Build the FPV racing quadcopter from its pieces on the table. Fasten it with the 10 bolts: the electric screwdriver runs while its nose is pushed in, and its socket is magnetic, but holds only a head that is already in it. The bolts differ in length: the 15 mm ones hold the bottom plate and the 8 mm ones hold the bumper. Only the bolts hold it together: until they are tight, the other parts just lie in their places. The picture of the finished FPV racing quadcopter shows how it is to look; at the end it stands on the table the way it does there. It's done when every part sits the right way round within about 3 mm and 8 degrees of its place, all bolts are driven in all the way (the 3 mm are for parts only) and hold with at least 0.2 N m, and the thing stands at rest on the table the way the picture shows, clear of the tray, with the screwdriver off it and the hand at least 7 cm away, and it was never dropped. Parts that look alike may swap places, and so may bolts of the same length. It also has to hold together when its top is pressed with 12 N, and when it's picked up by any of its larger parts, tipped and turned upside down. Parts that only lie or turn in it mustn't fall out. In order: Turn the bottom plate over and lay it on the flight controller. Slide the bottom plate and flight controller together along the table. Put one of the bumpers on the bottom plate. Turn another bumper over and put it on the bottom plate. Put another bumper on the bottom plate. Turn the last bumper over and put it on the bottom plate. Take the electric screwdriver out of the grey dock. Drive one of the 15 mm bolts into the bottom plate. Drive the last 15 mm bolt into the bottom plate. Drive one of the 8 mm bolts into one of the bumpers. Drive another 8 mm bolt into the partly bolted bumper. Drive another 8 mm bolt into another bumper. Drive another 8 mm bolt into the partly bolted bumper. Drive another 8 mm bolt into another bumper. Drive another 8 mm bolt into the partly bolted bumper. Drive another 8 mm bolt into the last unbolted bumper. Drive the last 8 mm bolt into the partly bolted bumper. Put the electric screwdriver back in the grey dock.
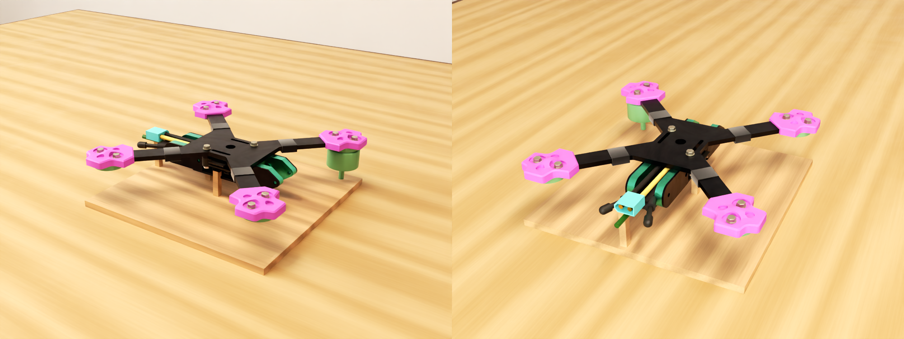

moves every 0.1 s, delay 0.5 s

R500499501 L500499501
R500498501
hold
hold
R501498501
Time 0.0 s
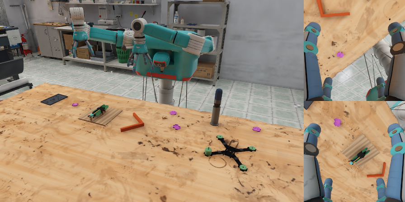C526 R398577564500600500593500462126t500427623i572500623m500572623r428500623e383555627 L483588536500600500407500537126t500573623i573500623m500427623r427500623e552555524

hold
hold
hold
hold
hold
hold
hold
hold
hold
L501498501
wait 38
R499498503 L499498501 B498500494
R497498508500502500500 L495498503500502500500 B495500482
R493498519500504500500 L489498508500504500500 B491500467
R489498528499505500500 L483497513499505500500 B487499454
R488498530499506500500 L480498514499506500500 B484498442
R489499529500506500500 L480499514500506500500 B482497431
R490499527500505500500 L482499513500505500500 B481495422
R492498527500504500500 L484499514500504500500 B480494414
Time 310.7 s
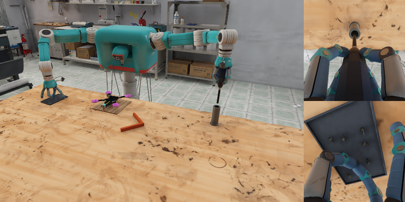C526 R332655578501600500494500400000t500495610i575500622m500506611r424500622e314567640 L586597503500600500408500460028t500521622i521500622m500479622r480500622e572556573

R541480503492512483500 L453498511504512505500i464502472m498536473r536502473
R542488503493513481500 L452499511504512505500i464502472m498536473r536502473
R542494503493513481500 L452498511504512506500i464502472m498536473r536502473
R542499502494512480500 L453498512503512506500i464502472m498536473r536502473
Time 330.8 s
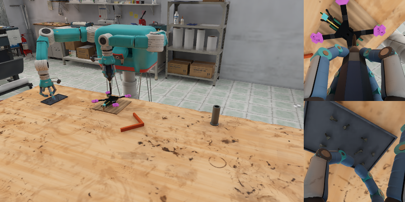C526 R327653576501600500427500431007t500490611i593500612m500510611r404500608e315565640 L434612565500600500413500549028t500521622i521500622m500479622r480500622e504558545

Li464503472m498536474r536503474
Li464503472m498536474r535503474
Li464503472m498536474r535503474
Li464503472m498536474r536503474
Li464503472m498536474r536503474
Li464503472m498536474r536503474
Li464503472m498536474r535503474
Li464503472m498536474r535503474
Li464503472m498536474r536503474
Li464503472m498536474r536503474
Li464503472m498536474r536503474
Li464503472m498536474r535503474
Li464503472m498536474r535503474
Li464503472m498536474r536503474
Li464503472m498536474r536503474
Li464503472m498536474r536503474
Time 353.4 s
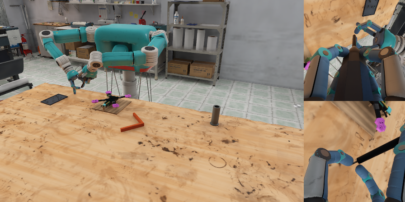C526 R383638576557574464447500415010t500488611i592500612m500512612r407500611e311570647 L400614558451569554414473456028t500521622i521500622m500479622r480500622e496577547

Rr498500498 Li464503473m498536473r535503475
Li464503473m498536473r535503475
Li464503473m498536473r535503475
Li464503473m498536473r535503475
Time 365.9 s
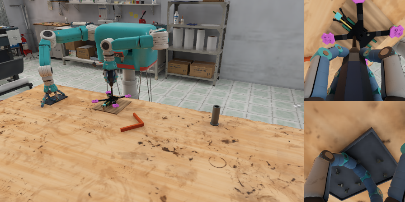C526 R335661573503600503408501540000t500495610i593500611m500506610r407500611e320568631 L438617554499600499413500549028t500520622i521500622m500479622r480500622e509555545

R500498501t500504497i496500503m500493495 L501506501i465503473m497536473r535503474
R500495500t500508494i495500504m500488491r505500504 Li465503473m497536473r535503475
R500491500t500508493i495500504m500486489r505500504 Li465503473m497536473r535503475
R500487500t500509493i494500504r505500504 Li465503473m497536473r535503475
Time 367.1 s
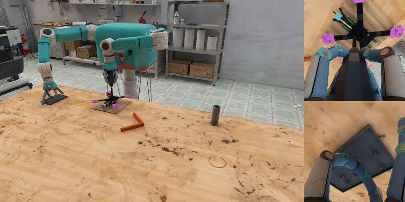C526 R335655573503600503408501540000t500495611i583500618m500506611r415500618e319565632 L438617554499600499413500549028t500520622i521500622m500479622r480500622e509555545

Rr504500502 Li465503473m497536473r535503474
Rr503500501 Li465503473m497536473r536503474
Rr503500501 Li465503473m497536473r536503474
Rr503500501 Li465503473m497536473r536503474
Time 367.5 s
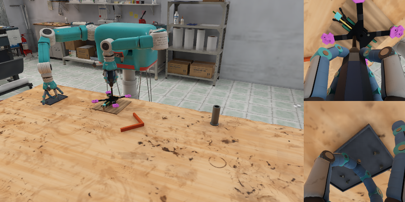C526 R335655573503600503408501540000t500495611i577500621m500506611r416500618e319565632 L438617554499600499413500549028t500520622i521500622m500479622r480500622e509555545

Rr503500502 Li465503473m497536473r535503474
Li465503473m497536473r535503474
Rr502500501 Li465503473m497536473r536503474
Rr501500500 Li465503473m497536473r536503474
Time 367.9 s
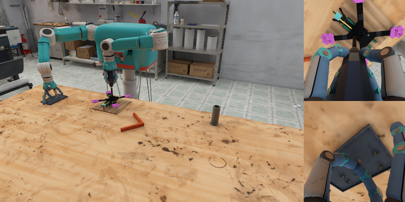C526 R335655573503600503408501540000t500495611i575500622m500506611r421500620e319565632 L438617554499600499413500549028t500520622i521500622m500479622r480500622e509555545

Li465503473m497536473r536503474
Li465503473m497536473r536503474
Li465503473m497536473r536503474
Li465503473m497536473r536503474
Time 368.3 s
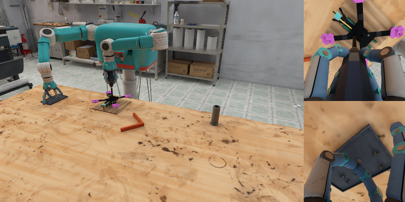C526 R335655573503600503408501540000t500495611i575500622m500506611r424500622e319565632 L438617554499600499413500549028t500520622i521500622m500479622r480500622e509555545

Li465503473m497536473r536503474
Li465503473m497536473r536503474
Li465503473m497536473r536503474
Li465503473m497536473r536503474
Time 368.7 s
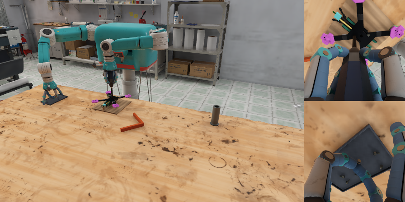C526 R335655573503600503408501540000t500495611i575500622m500506611r425500622e319565632 L438618554499600499413500549028t500520622i521500622m500479622r480500622e509555545

Li465503473m497536473r536503474
Li465503473m497536473r536503474
Li465503473m497536473r536503474
Li465503473m497536473r536503474
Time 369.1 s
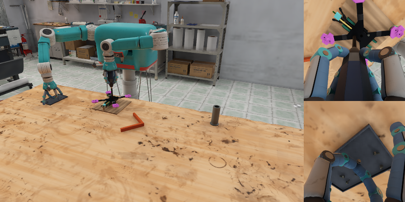C526 R335655573503600503408501540000t500495611i575500622m500506611r424500622e319565632 L438618554499600499413500549028t500520622i521500622m500479622r480500622e509555545

Li465503473m497536473r536503474
Li465503473m497536473r536503474
Li465503473m497536473r536503474
Li465503473m497536473r536503474
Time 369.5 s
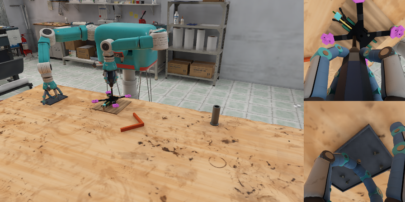C526 R335655573503600503408501540000t500495611i575500622m500506611r424500622e319565632 L438618554499600499413500549028t500520622i521500622m500479622r480500622e509555545

Li465503473m497536473r536503474
Li465503473m497536473r536503474
Li465503473m497536473r536503474
Li465503473m497536473r536503474
Li465503473m497536473r536503474
Li465503473m497536473r536503474
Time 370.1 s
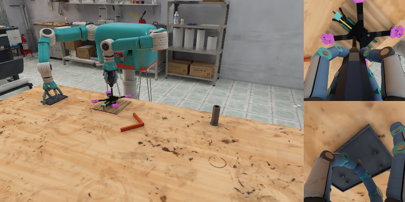C526 R335655573503600503408501540000t500495611i575500622m500506611r424500622e319565632 L438618554499600499413500549028t500520622i521500622m500479622r480500622e509555545

Li465503473m497536473r536503474
Li465503473m497536473r536503474
Li465503473m497536473r536503474
Li465503473m497536473r536503474
Li465503473m497536473r536503474
Li465503473m497536473r536503474
Li465503473m497536473r536503474
Li465503473m497536473r536503474
Li465503473m497536473r536503474
R501493501500499500500 L502500500501500500500i465503473m497536473r536503474
R503486501499497499500 L503497500501500502500i465503473m497536473r536503474
R509476501497492496500 L507497498502500505500i465503473m497536473r536503474
R517469503494485494500 L512498496504500509500i465503473m497536473r536503474
R525469504491478492500 L516499495505500512500i465503473m497536473r536503474
R531476506489473490500 L518500494505500514500i465503473m497536473r536503474
R532485507486471489500 L517501494506500514500i465503473m497536473r536503474
R532492508484470490500 L516501495505500513500i465503473m497536473r536503474
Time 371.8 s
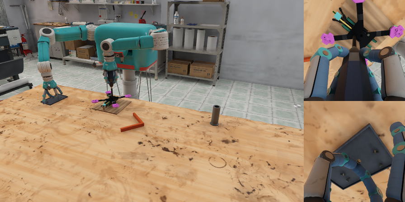C526 R336652573504600502407503537000t500495611i575500622m500506611r424500622e318562634 L438617554497600500413498549028t500520622i521500622m500479622r480500622e512556545

R532495507482470491500e493506515 L512500496504500510500i465503473m497536473r536503474
R533497507481471492500 L508498497503500506500t499474483i465503473m497536473r536503474
R533499506480472493500 L505495499i465503473m497536473r536503474
R533499506478472494500 L503492500500500501500i465503473m497536473r536503474
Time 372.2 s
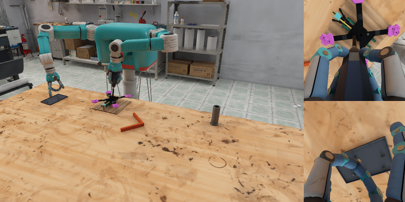C526 R347641574518598492402518502000t500495611i575500622m500506611r424500622e314559642 L444617552479598508415478548028t500521622i521500622m500480622r480500622e529560546

R533500506477474495500 L500489501500501501500i465503473m497536473r536503474
R532500506477476496500 L497489501i465503473m497536473r536503474
R527499505481481497500 L490490500502504502500i465503473m497536473r536503474
R519498504486487498500 L480488498503508504500i465503473m497536473r536503474
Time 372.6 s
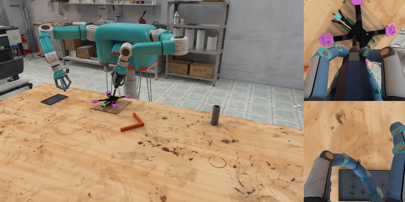C526 R362640577537590478414524454000t500495611i575500622m500506611r424500622e311563648 L448618550467594513419465546028t500520622i521500622m500479622r480500622e538563549

R510497502492493499500 L470488497504513506500i465503473m497536473r536503474
R504498502497497500500 L462490497505516509500i465503473m497536473r536503474
L457492497505517510500i465503473m497536473r536503474
L456493497505517511500i465503473m497536473r536503474
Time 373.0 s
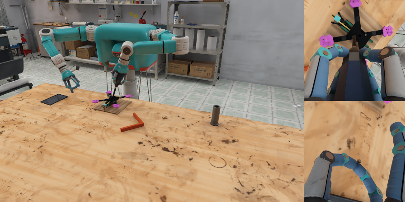C526 R374640578551580468436510424000t500495611i575500622m500506611r424500622e310568651 L448616550467593513419464547028t500520622i521500622m500479622r480500622e538562549

L455494498504517512500i465503474m497536474r536503474
L455496498504516513500i465503474m497536474r536503474
L457497499504515514500i465503473m497536473r536503474
L458497499503515514500i465503473m497536473r536503474
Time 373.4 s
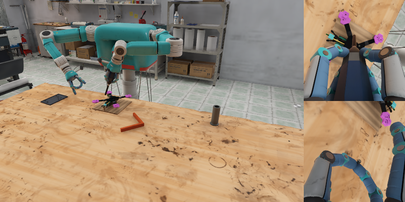C526 R380639579557574464447500415000t500495611i575500622m500506611r424500622e310571652 L433612549461588527435453559028t500520622i521500622m500479622r480500622e523567545

L465500504502512512500i465503474m497536474r536503474
L473502510502509510500i465503474m497536474r536503474
L485504516501505507500i465503474m497536474r536503474
Rm500485487 L495505520500502503500i465503473m497536473r536503474
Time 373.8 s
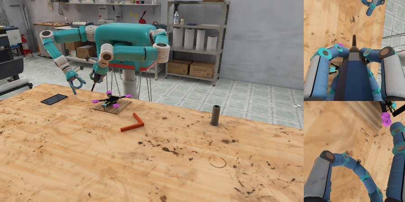C526 R380639579557574464447500415000t500495611i575500622m500506611r424500622e310571652 L414610548455578544461439569028t500520622i521500622m500479622r480500622e504574546

L501505519i465503474m497536473r536503474
L503503514i465503474m497536474r536503474
L502501508i465503474m497536474r536503474
Li465503474m497536474r536503474
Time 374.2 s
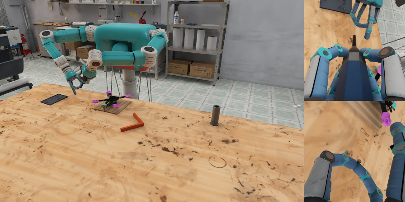C526 R380639579557574464447500415000t500495611i575500622m500506611r424500622e310571652 L400611550452569554482432571028t500520622i521500622m500479622r480500622e493578549

L501498501i465503474m497536473r536503474
Li465503474m497536473r536503474
Li465503474m497536473r536503474
Li465503474m497536474r536503474
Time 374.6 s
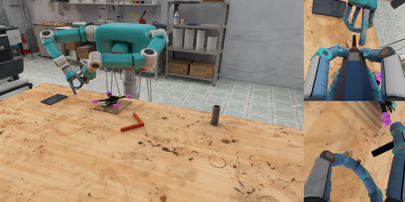C526 R380639579557574464447500415000t500495611i575500622m500506611r424500622e310571652 L399614557451567555485431571028t500520622i521500622m500479622r480500622e494581549

Li465503474m497536474r536503474
Li465503474m497536473r536503474
Li465503474m497536473r536503474
Rt500508494 Li465503474m497536473r536503474
Li465503474m497536474r536503474
Li465503474m497536474r536503474
Li465503474m497536473r536503474
Li465503474m497536473r536503474
Li465503474m497536473r536503474
Li465503474m497536474r536503474
Li465503474m497536474r536503474
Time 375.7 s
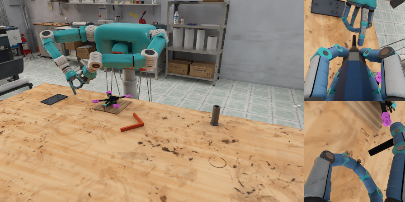C526 R380639579557574465447500415000t500495611i575500622m500506611r424500622e310571652 L399614557451567555485431571028t500520622i521500622m500479622r480500622e495582549

Li465503474m497536473r536503474
Li465503474m497536473r536503474
Li465503474m497536473r536503474
Li465503474m497536473r536503474
Li465503474m497536473r536503474
Li465503474m497536473r536503474
R503498498 Li465503474m497536473r536503474
R505498495 Li465503474m497536473r536503474
R507497494 Li465503474m497536473r536503474
R507497494 Li465503474m497536473r536503474
R505497496 Li465503474m497536473r536503474
R503496498 Li465503474m497536473r536503474
R502495499e501496496 Li465503474m497536473r536503474
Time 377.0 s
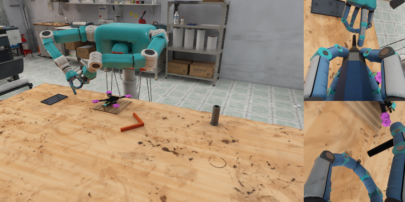C526 R381639578557574465447500415000t500495611i575500622m500506611r424500622e310571651 L399614557451567555485431571028t500520622i521500622m500479622r480500622e495582549

Li465503474m497536473r536503474e500497500
Li465503474m497536473r536503474
Li465503474m497536473r536503474
R501499501 Li465503474m497536473r536503474
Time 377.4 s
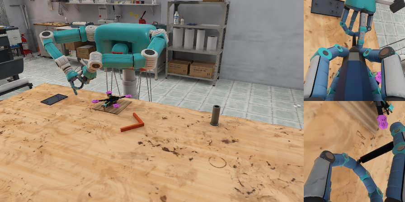C526 R383639576557574465447500415000t500495611i575500622m500506611r424500622e311572648 L399614557451567555485431571028t500520622i521500622m500479622r480500622e495582549

Li465503474m497536473r536503474
Li465503474m497536473r536503474
Li465503474m497536473r536503474
Li465503474m497536473r536503474
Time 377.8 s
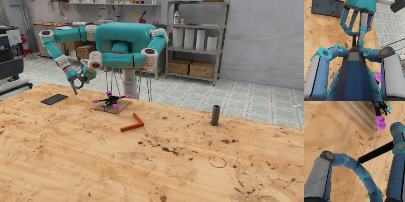C526 R383638575557574464447500415000t500495611i575500622m500506611r424500622e312570647 L400614557451567555485431571028t500520622i521500622m500479622r480500622e495581549

Li465503474m497536473r536503474
Li465503474m497536473r536503474
Li465503474m497536473r536503474
Li465503474m497536473r536503474
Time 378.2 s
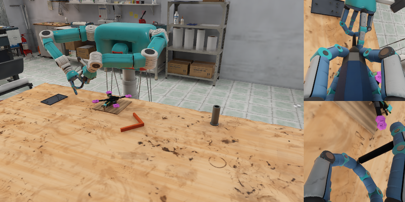C526 R383638575557574465447500415000t500495611i575500622m500506611r424500622e312570647 L400614557451567555485431571028t500520622i521500622m500479622r480500622e495581549

Li465503474m497536473r536503474
Li465503474m497536473r536503474
Rt500511490i501500500m500481481r499500500 Li465503474m497536473r536503474
Rt500515486m500477474 Li465503474m497536473r536503474
Rt500515485m500476473 Li465503474m497536473r536503474
Rt500516485r501500500 Li465503474m497536473r536503474
Ri499500500 L500499502503495496500i465503474m497536473r536503474
L500499502513482485500i465503474m497536473r536503474
L500498502521470475500i465503474m497536473r536503474
L500498502525464471500i465503474m497536473r536503474
L500499502526463470500i465503474m497536473r536503474
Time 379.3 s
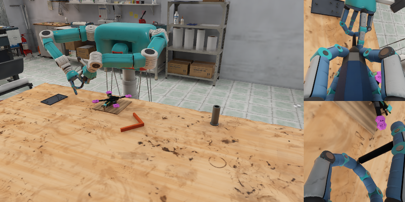C526 R383638575557574464447500415000t500495611i576500622m500506611r423500622e312570647 L400614557451567555485431571028t500520622i521500622m500479622r480500622e495581549

L500499502526463470500i465503474m497536473r536503474
Rm500475472 L500498501525464470500i465503474m497536473r536503474
L500498501525465470500i465503474m497536473r536503474
Rt500515486m500476473 L500498501525465470500i465503474m497536473r536503474
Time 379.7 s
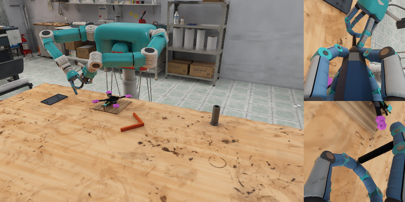C526 R383638575557574464447500415000t500496611i575500622m500506611r424500622e312570647 L399614557451568555442428537028t500520622i521500622m500479622r480500622e495578548

Rt500513488i501500500m500479477 L500499502525465471500i465503474m497536473r536503474e498484499
Rt500511491i503500499m500481481r498500499 L500499502517476480500i465503474m497536473r536503474
Rt500508493i504500498m500485485r496500498 L500498502498502501500i465503474m497536473r536503474
Rt500506496i506500497m500488489r494500497 L501499502486519515500i465503474m497536473r536503474
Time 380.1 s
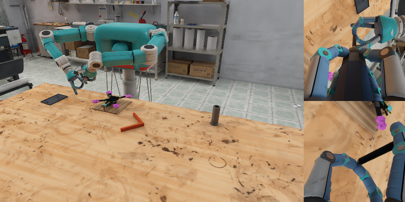C526 R383638575557574465447500415000t500496611i575500622m500506611r424500622e312570647 L399613557451568554414453481028t500520622i521500622m500479622r480500622e496575547

Rt500507495i506500497m500487488r493500497 L501499502488516513500i465503474m497536473r536503474
Rt500507494i505500497m500486487 Li465503474m497536473r536503474
Rt500508493i503500498r497500498 Li465503474m497536473r536503474
Rm500485486 Li465503474m497536473r536503474
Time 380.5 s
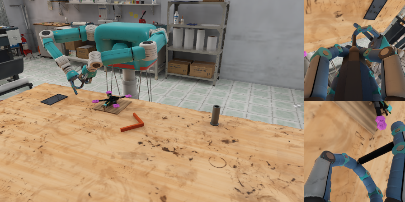C526 R383638575557574465447500415000t500496611i577500621m500505611r423500621e312570647 L399613557451568555419488443028t500520622i521500622m500479622r480500622e495569547

Rt500509493m500484485 Li465503474m497536473r536503474
Rt500509492m500484484 Li465503474m497536473r536503474
Rt500510492i499500501m500483483 Li465503474m497536473r536503474
Rt500510491m500482482r501500501 Li465503474m497536473r536503474
